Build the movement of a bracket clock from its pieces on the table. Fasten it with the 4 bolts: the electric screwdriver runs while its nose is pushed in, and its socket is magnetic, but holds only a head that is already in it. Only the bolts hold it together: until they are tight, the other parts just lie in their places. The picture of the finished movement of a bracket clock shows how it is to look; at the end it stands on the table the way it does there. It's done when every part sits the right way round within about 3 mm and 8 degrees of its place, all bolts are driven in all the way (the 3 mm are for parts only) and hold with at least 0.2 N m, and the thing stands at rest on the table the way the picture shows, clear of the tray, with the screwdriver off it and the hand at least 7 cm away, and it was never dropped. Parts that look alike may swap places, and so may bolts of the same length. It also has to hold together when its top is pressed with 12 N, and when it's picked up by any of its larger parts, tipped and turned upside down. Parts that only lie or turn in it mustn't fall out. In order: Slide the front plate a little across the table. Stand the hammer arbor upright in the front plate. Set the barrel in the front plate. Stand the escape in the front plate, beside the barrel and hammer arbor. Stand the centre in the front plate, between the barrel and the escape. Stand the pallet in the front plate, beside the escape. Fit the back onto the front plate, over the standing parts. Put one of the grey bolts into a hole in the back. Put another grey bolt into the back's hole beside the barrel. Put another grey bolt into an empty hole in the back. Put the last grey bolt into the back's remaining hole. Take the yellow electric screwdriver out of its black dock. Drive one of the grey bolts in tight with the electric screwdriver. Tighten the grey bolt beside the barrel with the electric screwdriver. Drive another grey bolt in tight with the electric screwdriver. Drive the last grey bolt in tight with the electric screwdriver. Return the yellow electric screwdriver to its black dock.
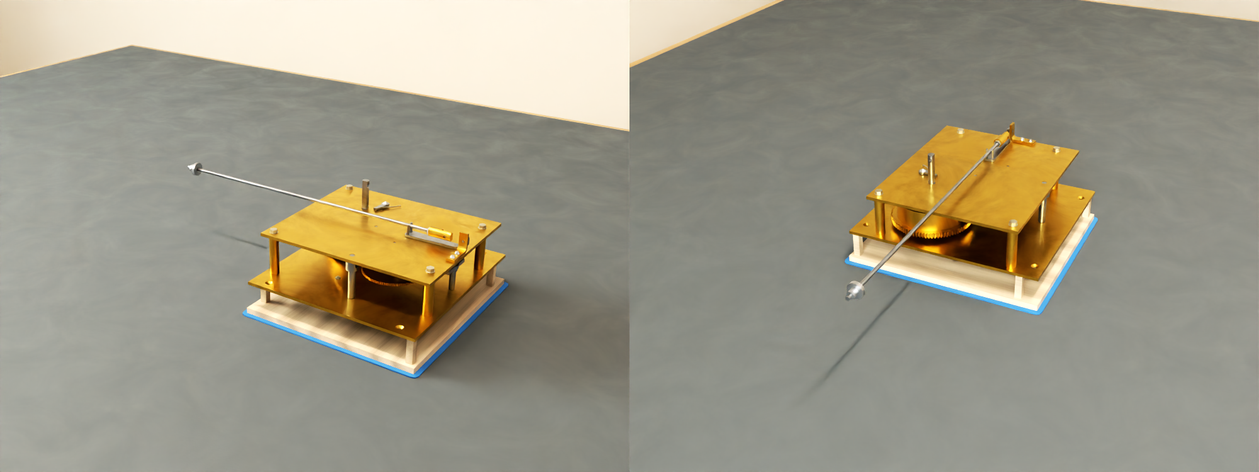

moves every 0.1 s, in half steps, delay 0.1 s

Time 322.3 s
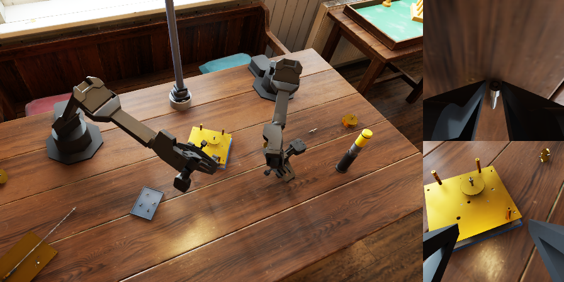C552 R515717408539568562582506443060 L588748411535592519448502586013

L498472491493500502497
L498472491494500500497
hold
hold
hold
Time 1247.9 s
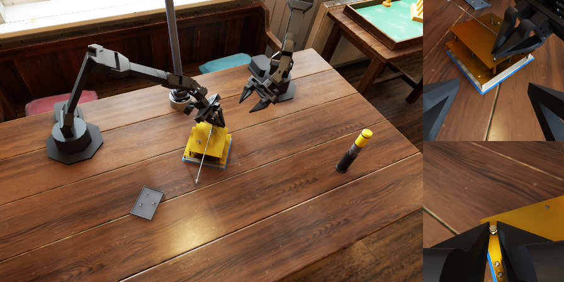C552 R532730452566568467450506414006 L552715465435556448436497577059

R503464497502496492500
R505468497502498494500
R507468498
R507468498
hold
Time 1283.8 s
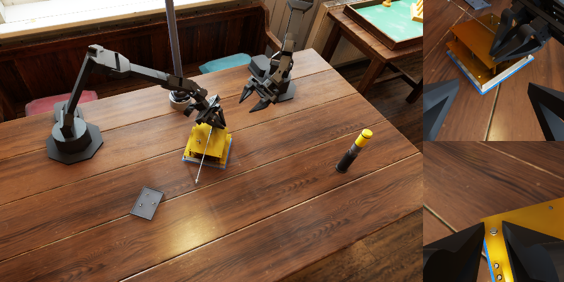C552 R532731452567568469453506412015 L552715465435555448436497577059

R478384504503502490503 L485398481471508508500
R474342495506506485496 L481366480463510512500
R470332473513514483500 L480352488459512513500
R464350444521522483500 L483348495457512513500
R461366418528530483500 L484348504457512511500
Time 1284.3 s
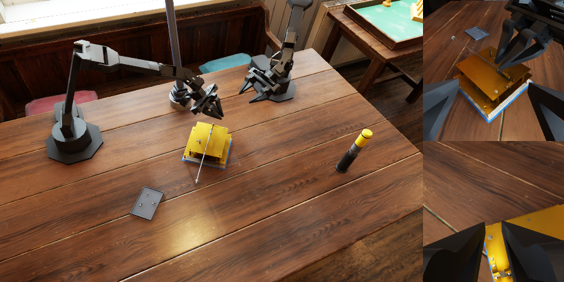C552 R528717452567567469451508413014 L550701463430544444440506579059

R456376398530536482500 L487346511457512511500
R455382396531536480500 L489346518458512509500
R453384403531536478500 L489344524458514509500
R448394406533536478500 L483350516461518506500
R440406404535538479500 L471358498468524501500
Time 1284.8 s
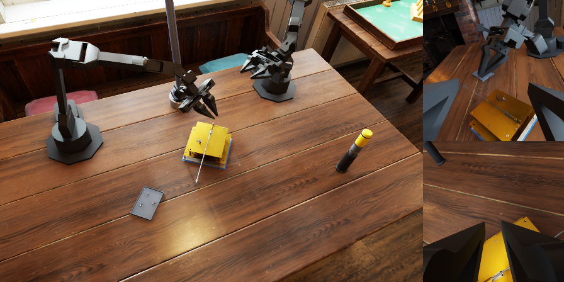C552 R520696433566567466434531432014 L547671465423523441446525580059

R430428397538542484500 L457380469477530493500
R423450391541548487500 L444410440487534486500
R419472392545550490500 L436442417495538482500
R418488395546552490500 L432468404498540479500
R416494401548552491500 L435494398502540478500
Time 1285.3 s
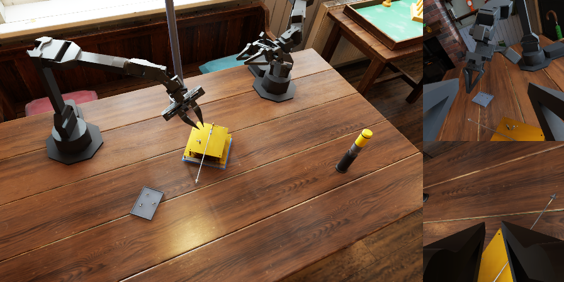C552 R507689412560572465421550466014 L537654456413523457467537587059

R414496407548552491500 L447516395505540476500
R412496415549552489500 L458538399509536477500
R412496421548552487500 L467558405510530480500
R412492429548552485500 L474574416515522484500
R414488436547552482500 L480588426516516486500
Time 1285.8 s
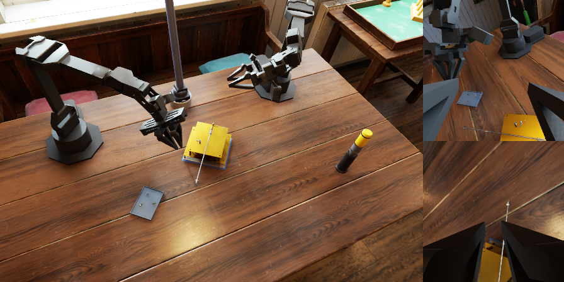C552 R491692394551581471419557514014 L527662436410539481495534594059

R416486443547552482500 L483596437520512489500
R421484448545552480500 L487602444520510489500
R429500451547552482500 L489604451521510491500
R437520453548550485500 L490604455521510491500
R445548453551548490500 L490604462521510491500
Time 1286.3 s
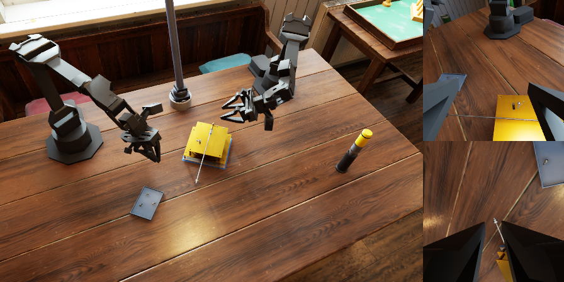C552 R475694382550584480438551559014 L524685424413549496506519598059

R452574457554546494500 L491604466519508491500
R457600461556544499500 L493598473517508492500
R456614465559542504500 L493588479516508494500
R457618469557542504500 L494570484514506496500
R458618473555542505500 L496550486509506496500
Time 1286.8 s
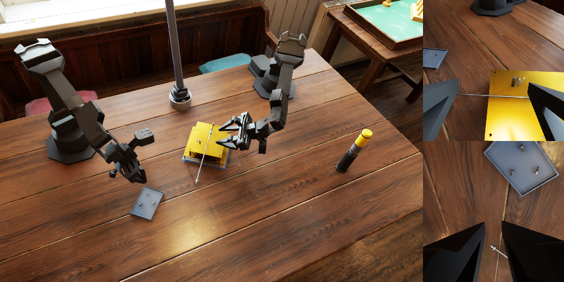C552 R465712374547588497462524589014 L523708419417554509513503599059

R474610482545536502500 L497526489504504499500
R495600495533524501500 L498506491
R514582502519514499500 L497490495
R521564506 L497478497495500503500
R521542506 L499474498
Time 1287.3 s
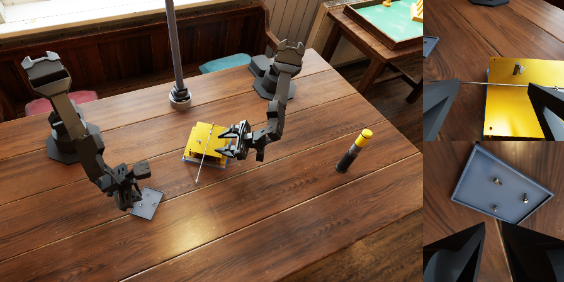C552 R462733371545588511480498598014 L522715418418555513515498599059

hold
R510504501
R507492496497500497500
R505488495
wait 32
R509492496
R518506497
R528520498497498497500
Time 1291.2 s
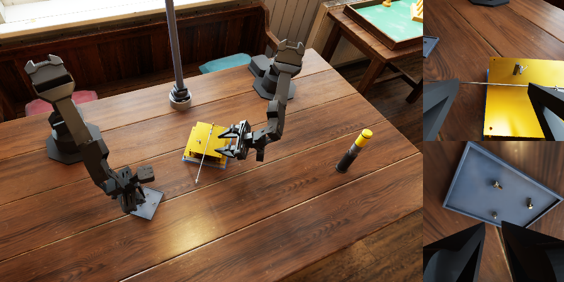C552 R464737372546588511481497598014 L523715418418555513515498599059

R533532501497496497500
R532532503
R530526502
R525516501
R519508499
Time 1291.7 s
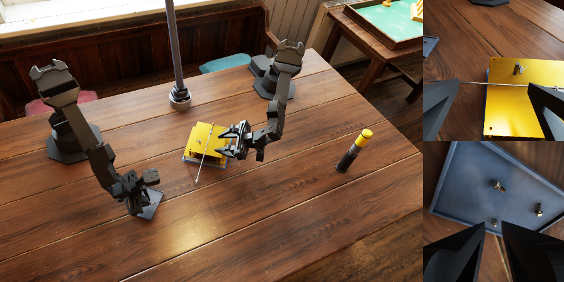C552 R468744373545588512479498598014 L523715418418555513515498599059

R511498497
R507490498
R505486497
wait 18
R504490499501500498500
R506496502
hold
R506496500501502498500
R506490500
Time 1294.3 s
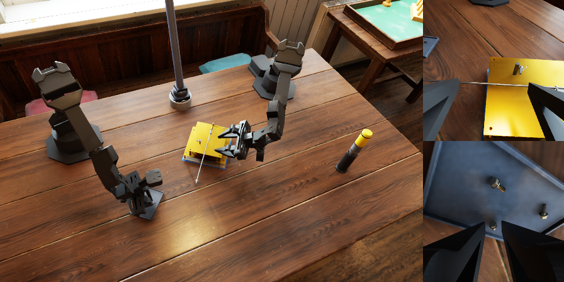C552 R469746374546588512479497598014 L523715418418555513515498599059

R507486498499500498500
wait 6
R507490498
R507494498499502498500
R507496498
hold
R505492497
R505488497499500498500
R505486497
hold
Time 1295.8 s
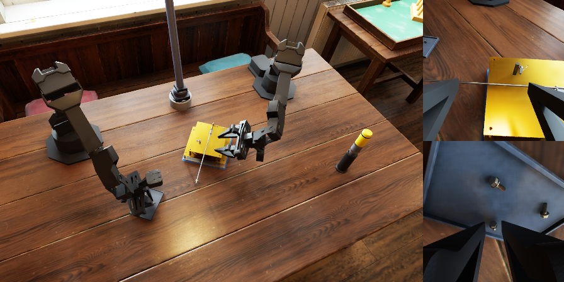C552 R469746374546588512480497598014 L523715418418555513515498599059

hold
hold
hold
hold
R505492495
R503500497500500500500
R503506497
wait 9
R503496497498500499496
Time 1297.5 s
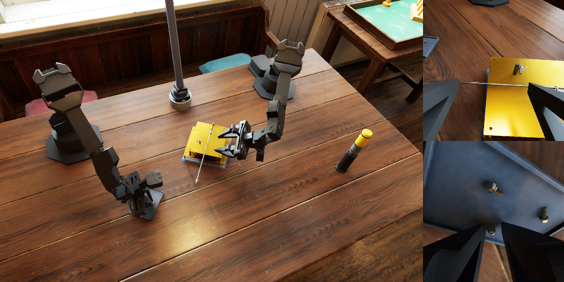C552 R469747374545588513480496598014 L523715418418555513515498599059

R505494497
R505492497
R504490499499500498497
hold
hold
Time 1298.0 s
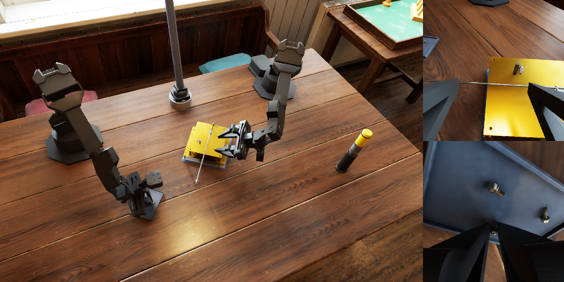C552 R469747374545588513480496598007 L523715418418555513515498599059

hold
R504492499499500498497
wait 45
R504486499 L499472496
R509456498497498497500 L516460488491496504500
R515422500494494498500 L536442477487492502500
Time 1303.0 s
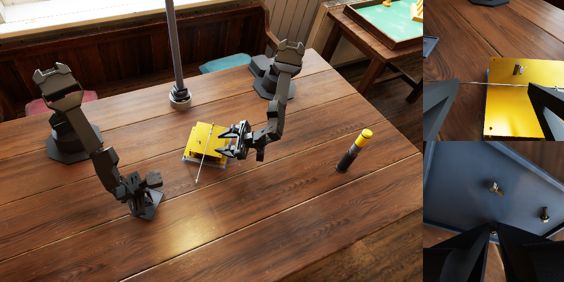C552 R469747374546588513480496598006 L523715418418555513515498599059

R526410520488478505500 L562428464484486504500
R536420541484460512500 L585414458482480505500
R537454567483446524500 L594406456480478505500
R534484576483440530500 L593410460480478505500
R533494574480438534500 L581420465482482503500
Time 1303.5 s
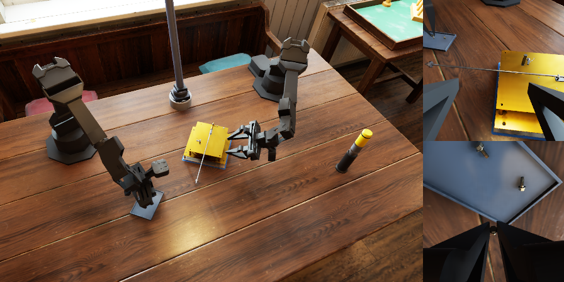C552 R472739380536592517466496594006 L533710412417555504506502600059

R530500569476440535500 L570428472484484504500
R530498563471442535500 L556432479487488502500
R530490556468444532500 L546432484487490502500
R531484551464446531500 L527436491487494502500
R531478544460448530500 L514444496
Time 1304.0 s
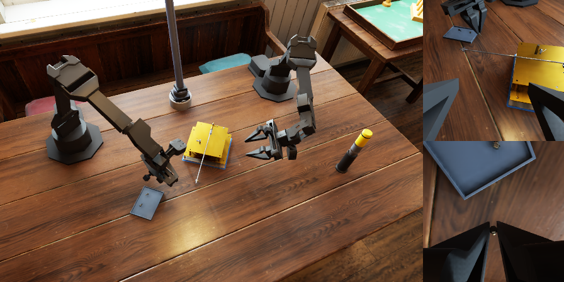C552 R477740395505599511432496573006 L548704406417555493495506600059

R536470541457450527500 L502454499489498501500
R542464543454450524500 L496464499491500502500
R548454543448452521500 L496466499
R554446544445454518500
R557436548442456513500
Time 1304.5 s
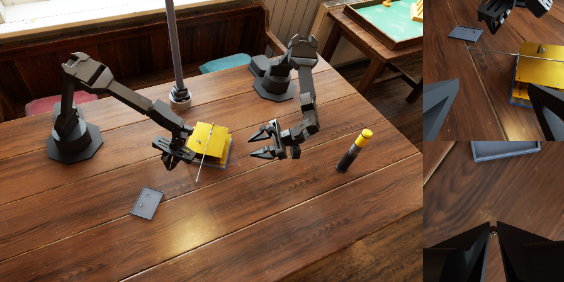C552 R483737404486597481412496546006 L549703405417555491494506600059

R560428552441458508500
R565422558439460501500
R565422564440462498500
R562438566446466493500
R553462563453472489500
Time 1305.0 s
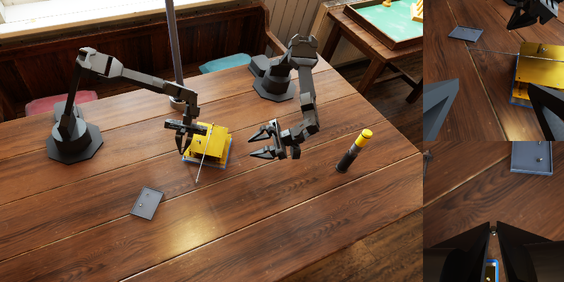C552 R493726416490580441402502520006 L549703405417555491494506600059

R537494544467482491500
R523516523
R511518505492494498500
hold
R503494497499498496500
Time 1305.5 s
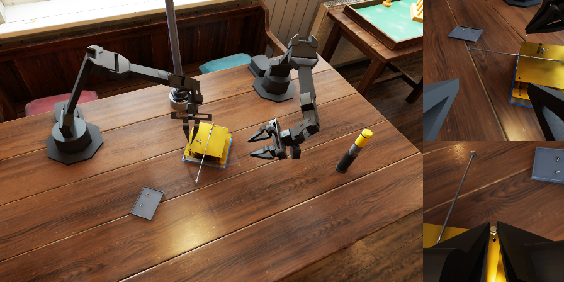C552 R500725424501567425400508506006 L549703405417555491494507600059

R505484497
R505480497
hold
hold
hold
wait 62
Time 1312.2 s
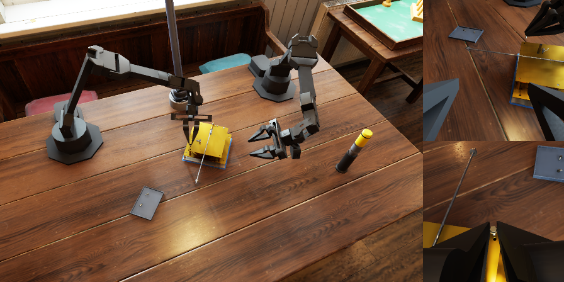C552 R500726424501567425400508505006 L549703405417555491494507600059

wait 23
R502492499501500496500
R502506499501500498500
R502514499
R502518499500502500500
R502512499
hold
R504492499
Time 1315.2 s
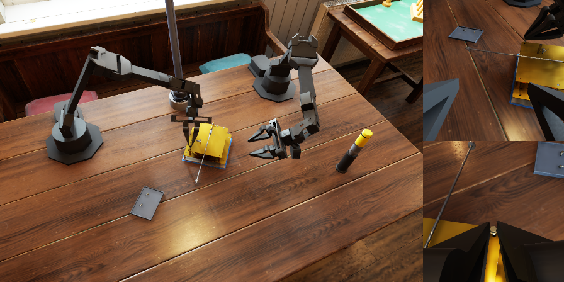C552 R500729424500567425400507505006 L549703405417555491494507600059

R506480500500500494500
R506478500
hold
hold
hold
hold
hold
hold
hold
hold
hold
hold
hold
hold
hold
hold
hold
hold
hold
hold
hold
hold
hold
hold
hold
hold
hold
R506478500
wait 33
R506488500501500496500
R504496499501500498500
R504498499
hold
hold
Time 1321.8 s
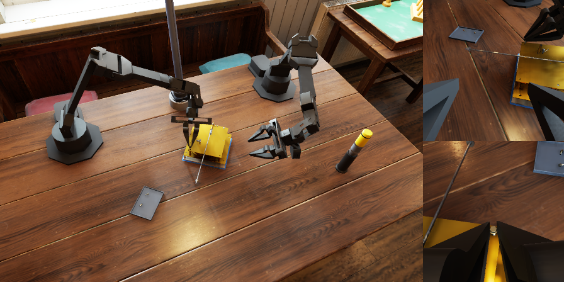C552 R500730424500567425400506506006 L549703405417554491494507600059

hold
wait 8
R507494498
hold
hold
hold
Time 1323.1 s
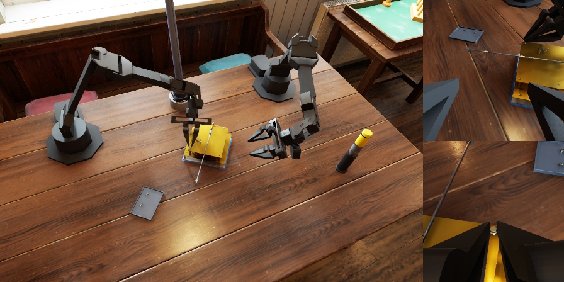C552 R500731424500567425400506506006 L549703405417554491494507600059

hold
hold
hold
hold
hold
hold
hold
R507492498501500496500
hold
hold
hold
hold
hold
hold
hold
hold
hold
hold
hold
hold
hold
hold
hold
hold
hold
hold
hold
R507492498
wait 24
R507492498
hold
hold
hold
hold
hold
hold
hold
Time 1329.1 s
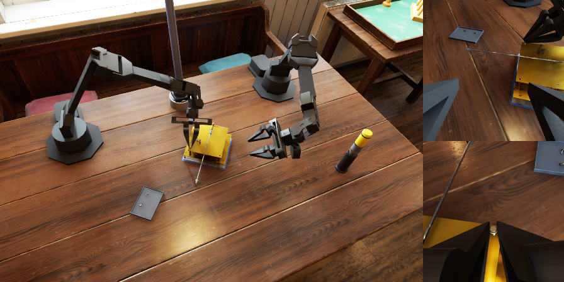C552 R500731424500567426400506506006 L549703405417554491494507600059

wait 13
R508476500502500494500
R508460502502500492500
R508456500503502490500
R508454500503504488500
hold
R509460498
R507468498502502492500
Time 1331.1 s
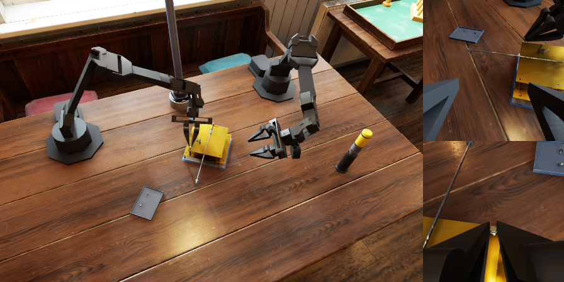C552 R500729425499567426400506507006 L549703405417554491494507600059

R507474498
R507476498500500494500
R507476498500500494500
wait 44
R507478498
R507482498
R505490495499500496500
R505492495
hold
R505488497
R505484497501500496500
R505482497
hold
hold
R505480497
hold
hold
R505484497
R505488497499502496500
R505492497499502498500
hold
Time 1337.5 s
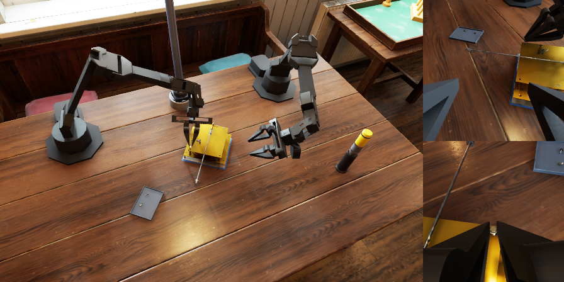C552 R500729425499568427400507507006 L549703405417554491494507600059

R505488497
R507478498500500494500
R507474498
hold
hold
hold
hold
hold
R507478498
R506486500501500496500
R506492500
R506494500
hold
hold
hold
R505492497
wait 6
R503492497499502498500
hold
hold
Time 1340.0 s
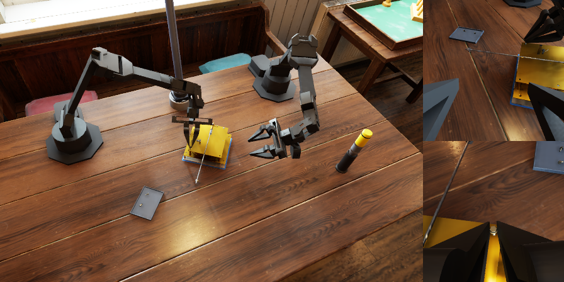C552 R500730425499568427400506507006 L549703405417554491494507600059

hold
hold
hold
hold
hold
hold
hold
hold
hold
R504492499
hold
hold
hold
hold
hold
hold
hold
hold
hold
hold
R504494499501500498500
R504498499
hold
hold
R504500499502500499500
hold
hold
hold
hold
hold
hold
hold
R504498499
R504494499501500496500
R505492497
hold
hold
hold
hold
hold
hold
hold
hold
hold
hold
R505496497501502498500
R502498499
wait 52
R504488499
R508470502502500494500
R507458504500498492500
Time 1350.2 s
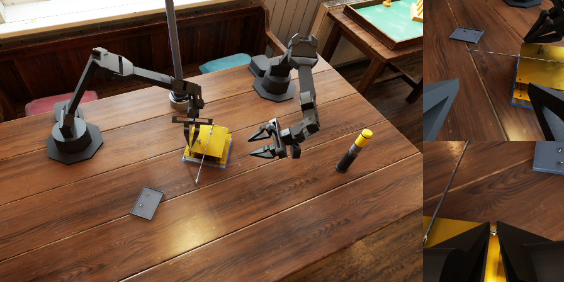C552 R500731424498568426400506508006 L549702405417554491494507600059

R508458502498494491500
R506460502496492491500
hold
R504470501498496493500
R506474500
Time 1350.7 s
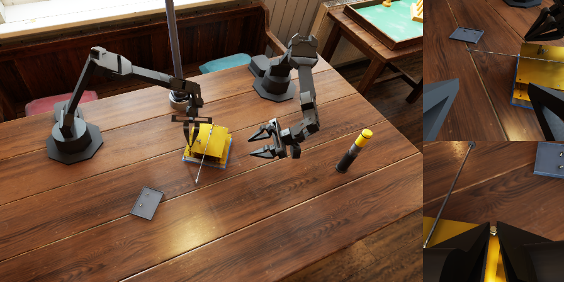C552 R500729425500566425400506505006 L549702405417554491494507600059

R506476500500500494500
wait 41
R505484497499500496500
R505492497499500498500
R505494495
hold
R505488495499500496500
R507480498
